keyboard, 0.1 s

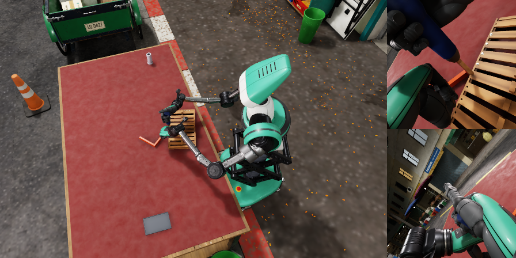R -175 1354 983, 19 -8 -98, -98 -5 -18, 0, tips 66 95 80, 21 46 82, 5 41 79, -12 38 73, -29 45 75. L -192 1517 975, 0 100 0, 82 0 -57, 0, tips 21 -44 80, 17 -47 124, 6 -43 74, -9 -40 66, -23 -39 60. Base. Camera 1579, -1 83 56, 100 2 0

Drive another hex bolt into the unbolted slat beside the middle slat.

R> s1
